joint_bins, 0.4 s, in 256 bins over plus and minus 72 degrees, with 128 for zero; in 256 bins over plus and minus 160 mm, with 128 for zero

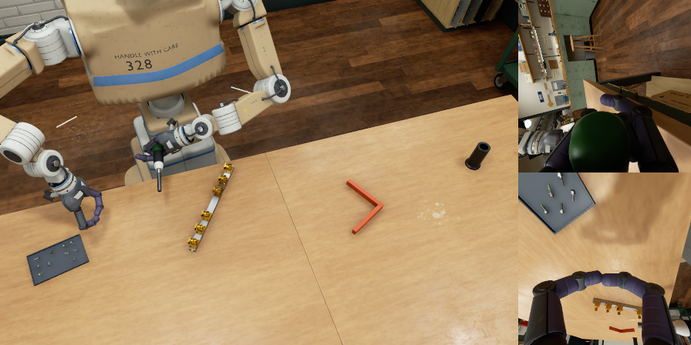R joints 98 59 -102 110 -62 0 -11, 418 -302 71, 21 27 -94, -87 48 -6, 0, tips 0 -11 126, 0 3 121. L joints 44 9 -67 96 -50 -6 42, 242 -152 67, -23 -88 -42, 10 41 -91, 0, tips 0 2 140, 0 19 71. Torso joints 425. Base. Camera 1150 -151 1131, -54 24 -81, 40 92 1

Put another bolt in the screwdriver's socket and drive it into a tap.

132 121 115 99 123 139 41 17 128 125 133 128 135 133 127 128 127 126 129 129 125 0 128 128 128 128 128 128 133 128 128 128
